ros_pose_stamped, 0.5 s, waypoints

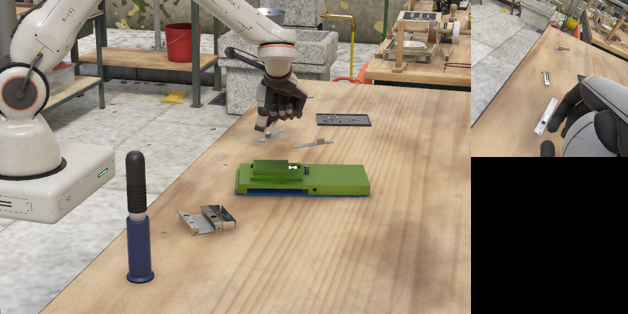R 470 455 802, -21 2 -98, 10 99 0, 5, tips 24 48 155, 25 86 156, 9 61 105, -14 57 94, -30 56 84. Base. Camera 954 -1376 1415, -28 90 -34, 96 29 0
pose: {position: {x: 0.4697, y: 0.4551, z: 0.8019}, orientation: {x: -0.051, y: -0.993, z: -0.005, w: 0.107}}
gripper: {position: 0.0046}
thumb: {thumb_x: 0.0245, thumb_y: 0.0478, thumb_z: 0.1546}
index: {index_x: 0.0254, index_y: 0.0859, index_z: 0.1563}
middle: {middle_x: 0.0092, middle_y: 0.0615, middle_z: 0.1050}
ring: {ring_x: -0.0137, ring_y: 0.0568, ring_z: 0.0939}
little: {little_x: -0.0304, little_y: 0.0557, little_z: 0.0845}
base: {forward: 0.0000, left: 0.0000, turn_left: 0.000}

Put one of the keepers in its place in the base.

pose: {position: {x: 0.4655, y: 0.5075, z: 0.7744}, orientation: {x: -0.089, y: -0.990, z: -0.009, w: 0.106}}
gripper: {position: 0.0165}
thumb: {thumb_x: 0.0240, thumb_y: 0.0395, thumb_z: 0.1546}
index: {index_x: 0.0239, index_y: 0.0931, index_z: 0.1563}
middle: {middle_x: 0.0091, middle_y: 0.0612, middle_z: 0.1048}
ring: {ring_x: -0.0137, ring_y: 0.0568, ring_z: 0.0940}
little: {little_x: -0.0299, little_y: 0.0558, little_z: 0.0845}
